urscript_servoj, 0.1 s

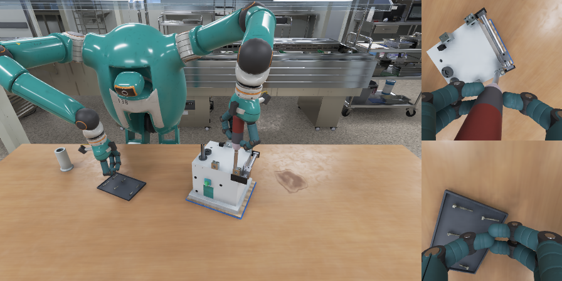R joints 106 41 -110 107 -84 48 80, 376 -41 35, -11 13 -99, -99 -6 10, 0, tips 0 -6 129, 12 4 130, -12 4 130. L joints 122 75 -116 71 -55 85 45, 522 395 262, -12 -8 -99, 83 55 -14, 22, tips 0 20 128, 12 -17 130, -12 -21 129. Torso joints 459. Base. Camera 1057 323 607, -84 0 -54, 0 100 0
servoj([1.8473, 0.7077, -1.9149, 1.8726, -1.4685, 0.8383, 1.3902]) # right
rq_move(255) # right
set_thumb([0.000, -0.006, 0.129]) # right
set_index([0.012, 0.004, 0.130]) # right
set_middle([-0.012, 0.004, 0.130]) # right
servoj([2.1242, 1.3010, -2.0303, 1.2457, -0.9585, 1.4811, 0.7879]) # left
rq_move(211) # left
set_thumb([0.000, 0.020, 0.128]) # left
set_index([0.012, -0.017, 0.130]) # left
set_middle([-0.012, -0.021, 0.129]) # left
set_torso([0.459])
set_base([0.000, 0.000, 0.0000])

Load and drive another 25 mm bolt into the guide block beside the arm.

servoj([1.8486, 0.7081, -1.9141, 1.8717, -1.4673, 0.8395, 1.3886]) # right
set_thumb([0.000, -0.005, 0.128]) # right
set_index([0.012, 0.004, 0.129]) # right
set_middle([-0.012, 0.003, 0.130]) # right
servoj([2.1179, 1.2992, -2.0302, 1.2454, -0.9575, 1.4769, 0.7820]) # left
rq_move(243) # left
set_thumb([0.000, 0.008, 0.122]) # left
set_index([0.012, -0.006, 0.124]) # left
set_middle([-0.012, -0.010, 0.124]) # left
set_base([0.000, 0.000, 0.0001])
